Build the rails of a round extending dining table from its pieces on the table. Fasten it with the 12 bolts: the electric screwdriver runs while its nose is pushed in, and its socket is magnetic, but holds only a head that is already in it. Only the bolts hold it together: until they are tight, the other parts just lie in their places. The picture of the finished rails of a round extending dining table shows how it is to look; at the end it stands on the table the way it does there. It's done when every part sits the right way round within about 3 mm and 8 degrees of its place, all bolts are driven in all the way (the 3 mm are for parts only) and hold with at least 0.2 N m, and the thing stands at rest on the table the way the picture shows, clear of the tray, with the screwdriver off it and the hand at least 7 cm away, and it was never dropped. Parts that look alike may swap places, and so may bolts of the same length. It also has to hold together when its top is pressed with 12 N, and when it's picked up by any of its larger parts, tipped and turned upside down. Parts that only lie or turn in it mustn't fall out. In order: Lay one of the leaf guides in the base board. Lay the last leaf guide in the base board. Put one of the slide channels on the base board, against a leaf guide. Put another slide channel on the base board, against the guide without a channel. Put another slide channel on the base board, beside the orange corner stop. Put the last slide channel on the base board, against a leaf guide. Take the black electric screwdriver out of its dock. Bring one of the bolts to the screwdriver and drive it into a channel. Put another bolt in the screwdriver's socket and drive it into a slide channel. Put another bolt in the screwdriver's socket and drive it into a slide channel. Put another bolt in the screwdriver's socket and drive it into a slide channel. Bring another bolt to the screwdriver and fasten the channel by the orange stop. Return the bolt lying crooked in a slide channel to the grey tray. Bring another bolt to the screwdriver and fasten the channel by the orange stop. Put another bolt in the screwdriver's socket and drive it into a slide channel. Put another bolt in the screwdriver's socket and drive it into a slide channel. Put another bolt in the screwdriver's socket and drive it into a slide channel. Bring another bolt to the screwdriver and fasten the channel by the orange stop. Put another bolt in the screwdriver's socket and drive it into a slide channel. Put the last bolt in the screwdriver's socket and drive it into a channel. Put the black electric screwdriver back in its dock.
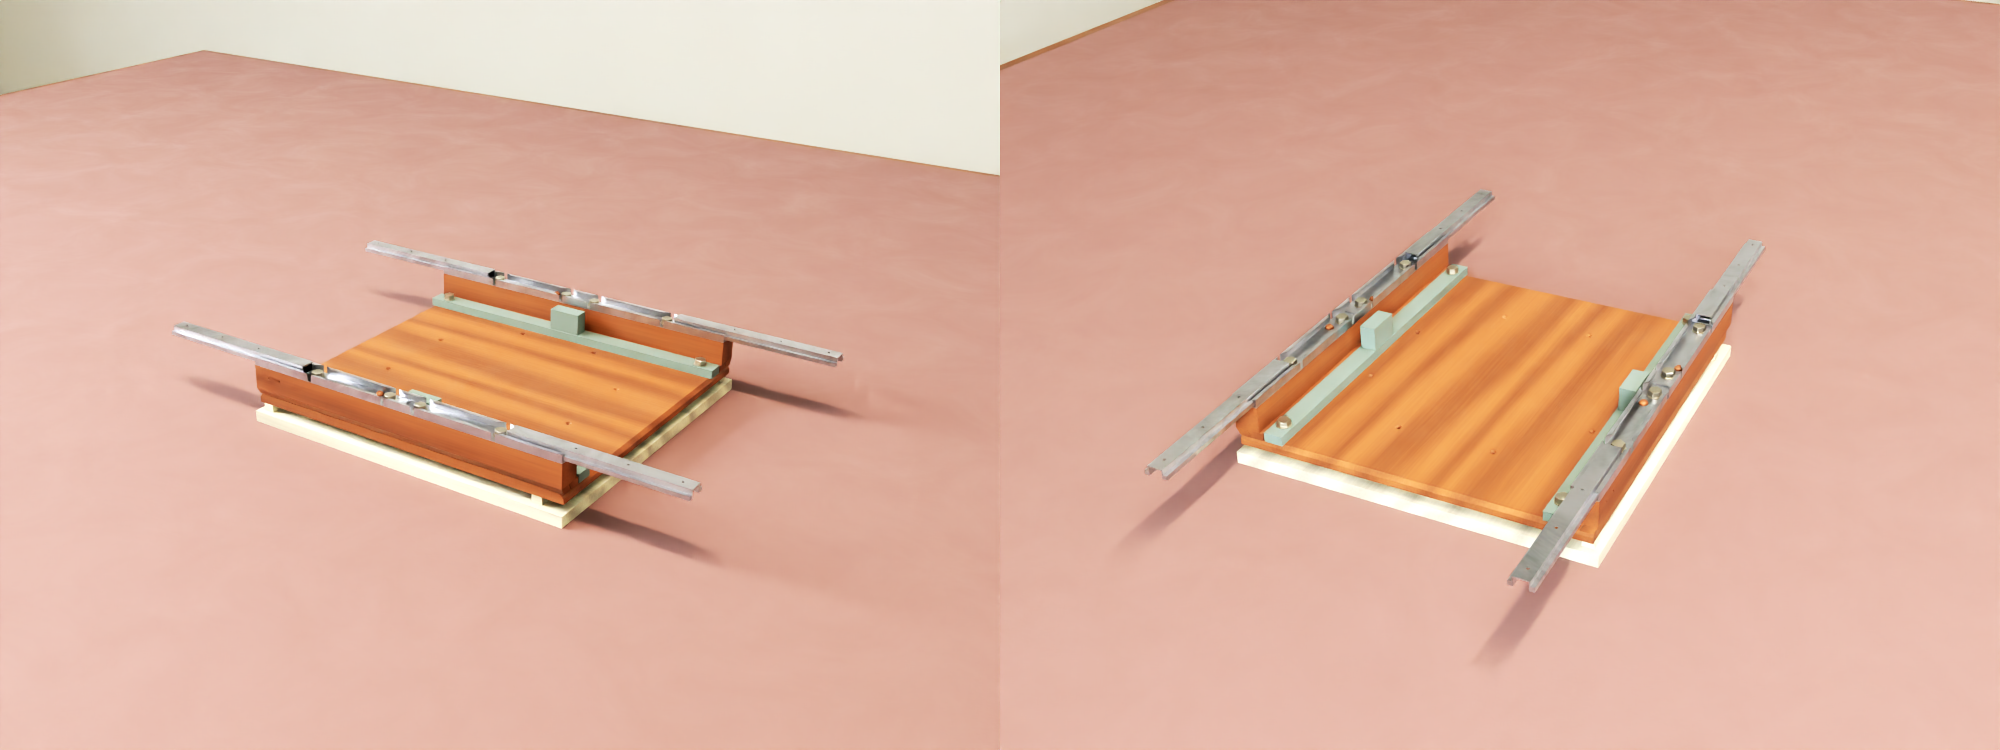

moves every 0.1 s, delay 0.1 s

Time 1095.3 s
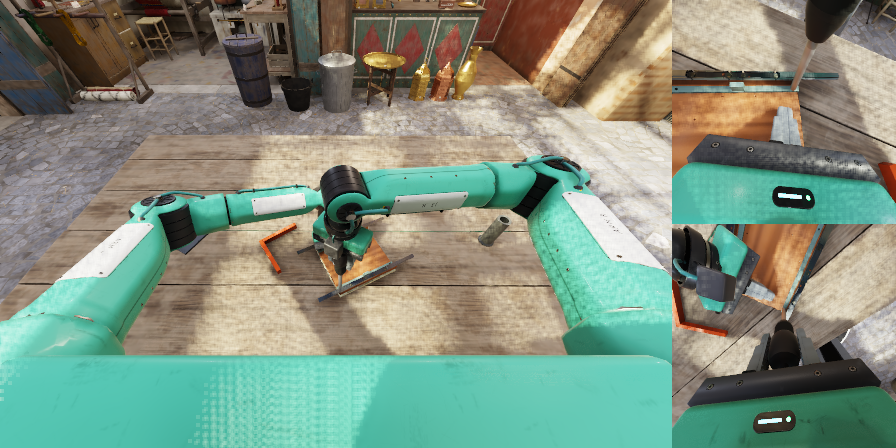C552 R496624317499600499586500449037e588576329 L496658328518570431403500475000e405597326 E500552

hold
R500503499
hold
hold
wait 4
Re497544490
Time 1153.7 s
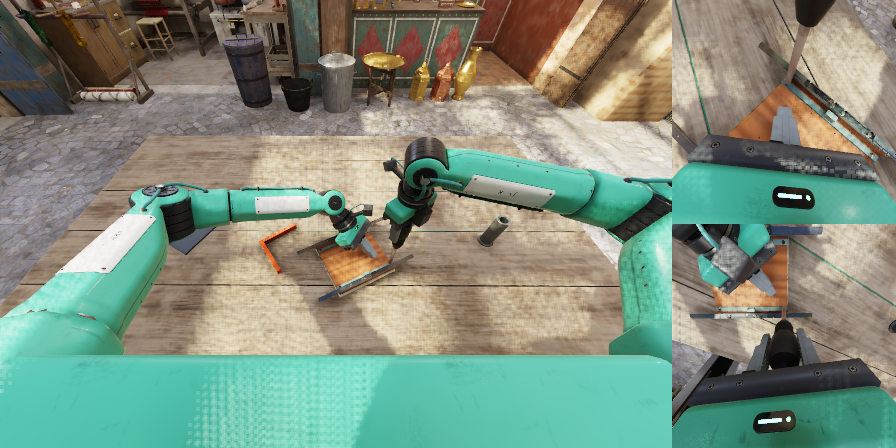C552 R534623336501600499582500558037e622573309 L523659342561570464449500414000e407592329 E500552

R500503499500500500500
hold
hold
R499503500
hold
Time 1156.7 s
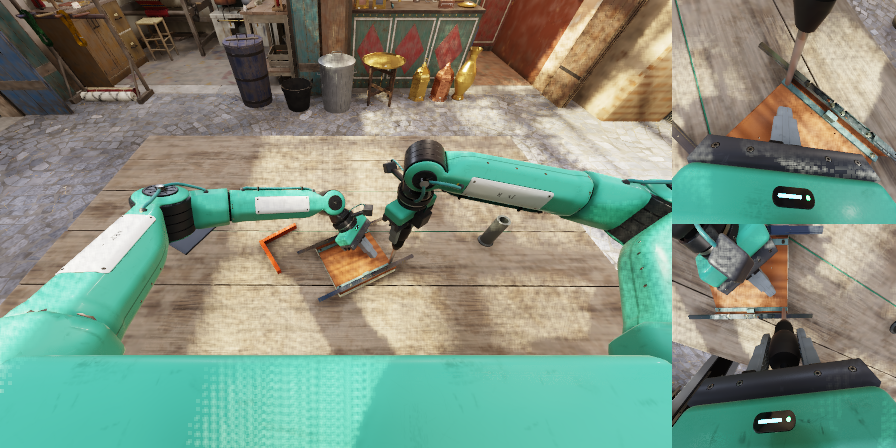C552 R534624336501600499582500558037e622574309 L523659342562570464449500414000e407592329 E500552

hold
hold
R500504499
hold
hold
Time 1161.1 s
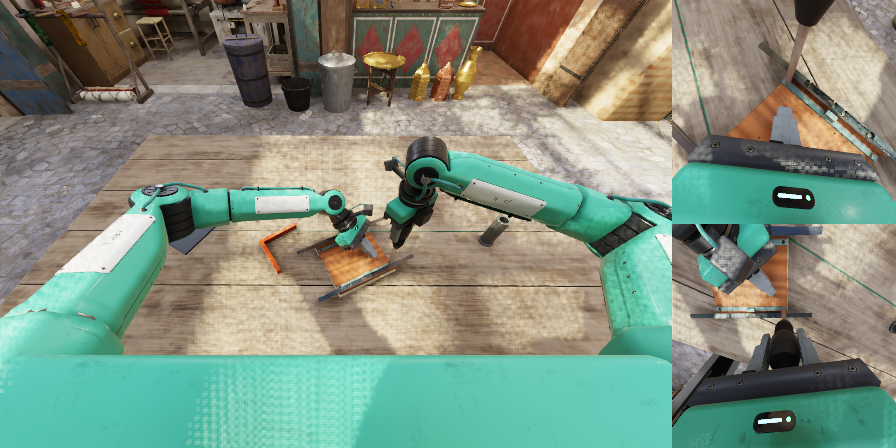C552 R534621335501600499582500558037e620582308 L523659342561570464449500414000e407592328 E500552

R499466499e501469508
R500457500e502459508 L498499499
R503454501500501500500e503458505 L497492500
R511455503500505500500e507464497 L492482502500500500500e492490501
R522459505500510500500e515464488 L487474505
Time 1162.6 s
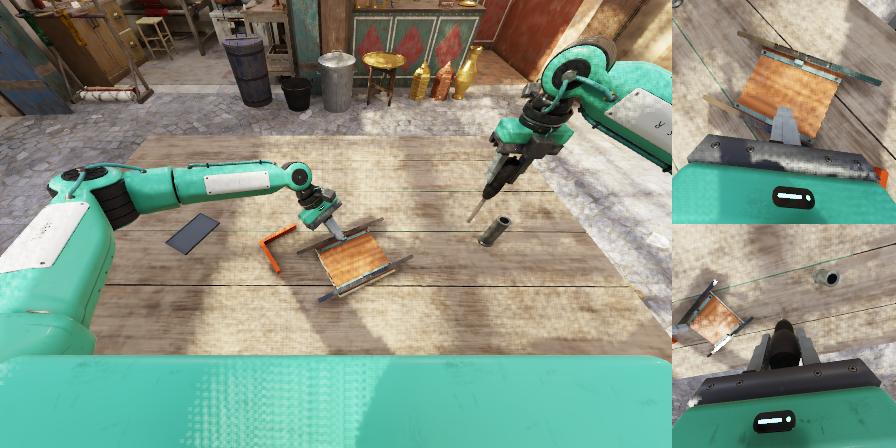C552 R587590350499600498600501490037e643557282 L494642348551581471425525439000e386578325 E500552

R555497514501522499500 L443490499526538504500e470479486
R553497514501521499500e505497489 L443489499525539505500
R547502514500519500500 L443490500523540506500
R538510511500516499500 L443490501520540507500
R523524506500510499500 L443492500518542509500
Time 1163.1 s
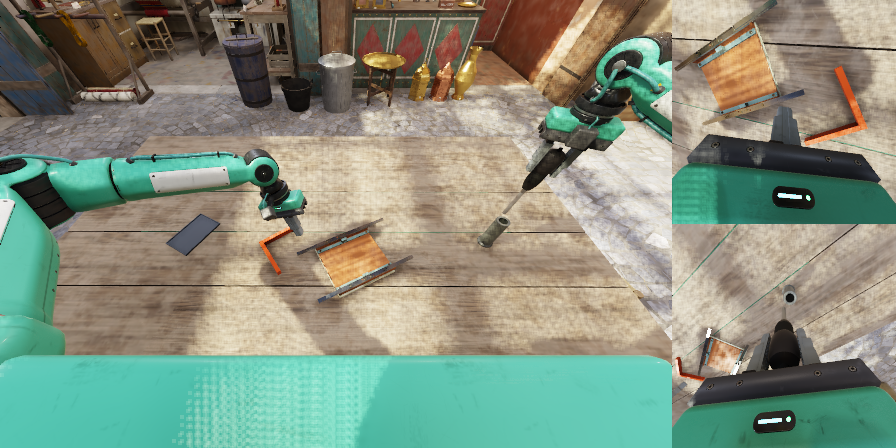C552 R614592358498600498589501455037e647557274 L465638349528595484406531516000e369567317 E500552

R508534502 L444489500516542510500
R500539499 L446489500513540510500e479483481
R498540499 L449489501511538510500
R498539499 L459492500508531509500
R498537499 L472496499504521507500
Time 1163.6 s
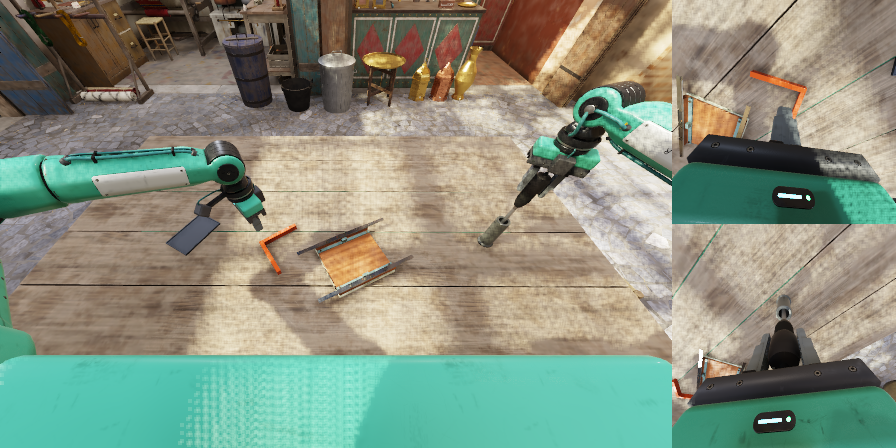C552 R618613359499600498586500450037e648562271 L436632350504600499443503582000e355558304 E500552

R499530498 L485498499502510504500
R499522498
R500510498 L499499499500500501500
R499502498
L499500499500500500500
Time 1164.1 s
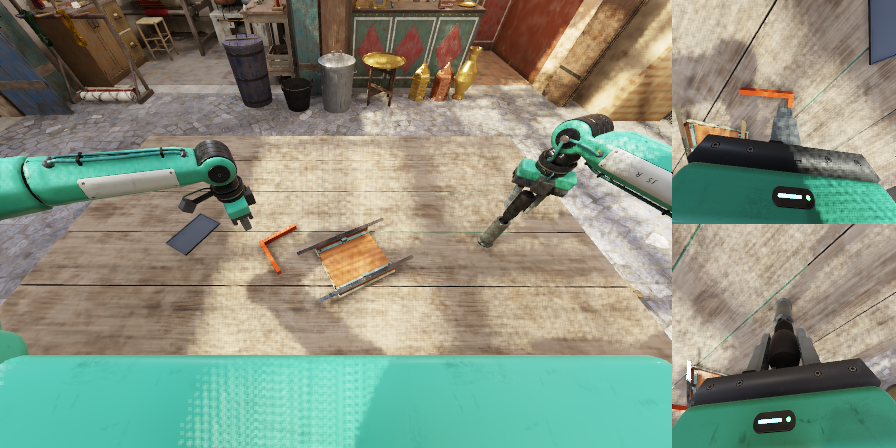C552 R618624359499600498586500450037e648565271 L432632350500600500451500587000e354558302 E500552

hold
hold
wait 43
R499499498500501500500
R498502498
R498504498501501499500
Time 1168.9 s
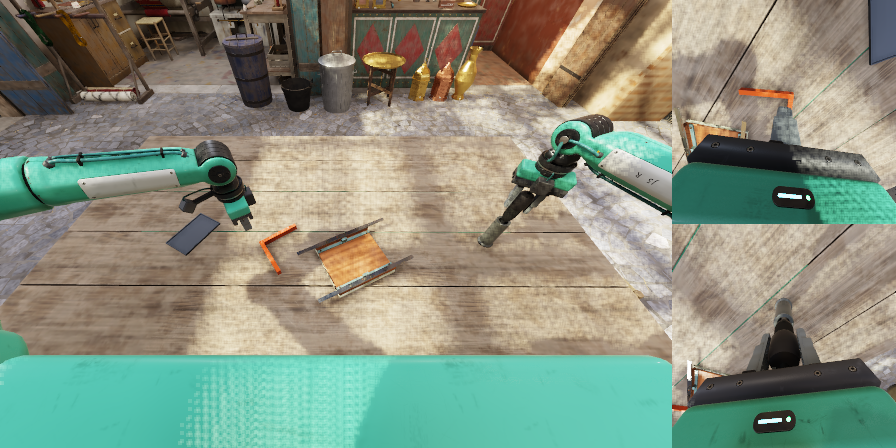C552 R618624358499600498586500449037e648565271 L432632350500600500451500587000e354558302 E500552

R498504499
R499503499
R499503499
R499503499
hold
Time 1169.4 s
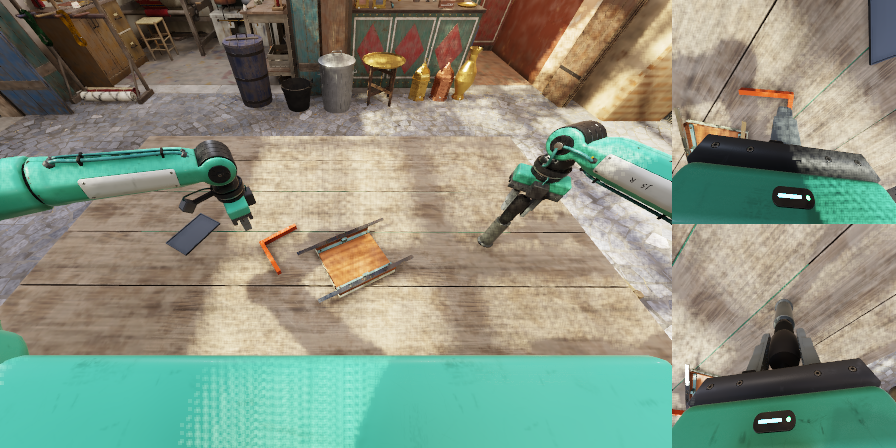C552 R618627358500600499586500449037e648566271 L432632350500600500451500587000e354558302 E500552

hold
R499498499
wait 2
R499499499500500501525 L500499499500500500540
L500499499500500500540
R499499499500500500500 L499499499500500500540
L499499499500500500532
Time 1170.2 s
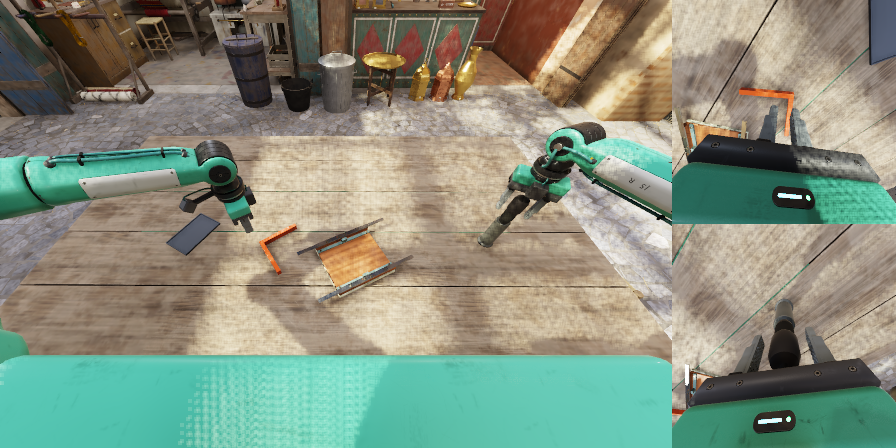C552 R618627358499600499586500449062e648566271 L432632350500600500451500587029e354558303 E500552

hold
hold
R500496499
R499488499
R499478499
R499469499
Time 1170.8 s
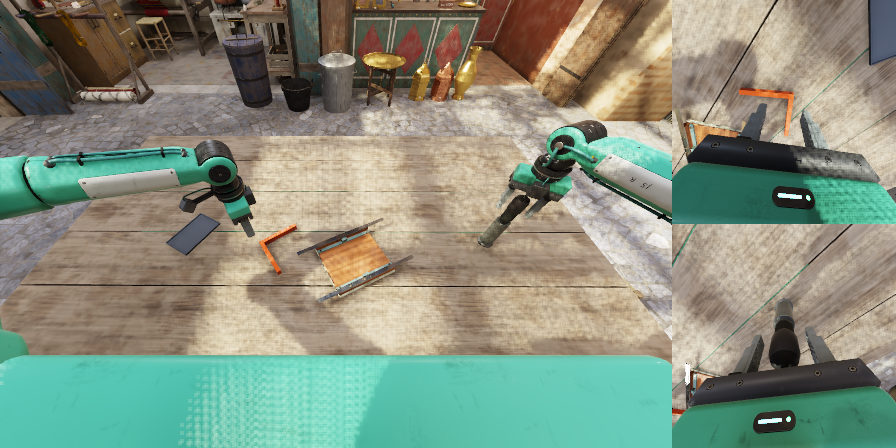C552 R618626358499600499586500449062e648566271 L432632350500600500451500587051e354558303 E500552

R500463500
R500461499
R500464499
R500472499
R500482499
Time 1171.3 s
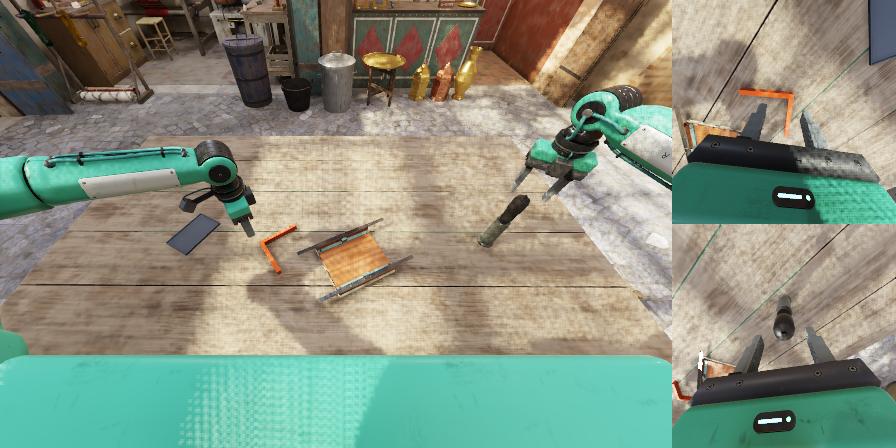C552 R618608358499600499586500449062e648562271 L432632350500600500451500587051e354558303 E500552

R500491499
hold
hold
hold
hold
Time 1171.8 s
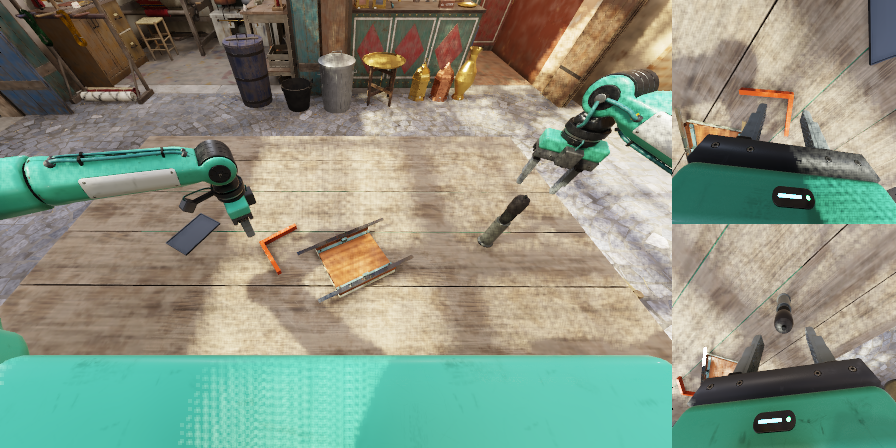C552 R618604358499600499586500449062e648561271 L432632350500600500451500587051e354558303 E500552

hold
hold
hold
hold
hold
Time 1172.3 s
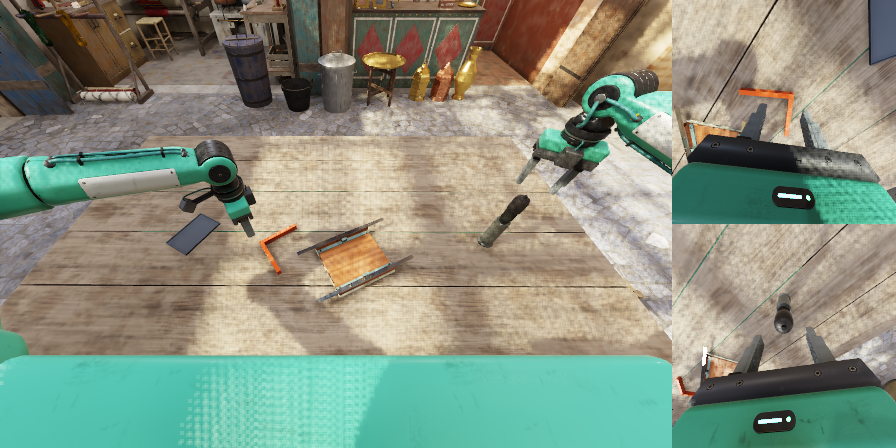C552 R618604358499600499586500449062e648561271 L432632350500600500451500587051e354558303 E500552

done
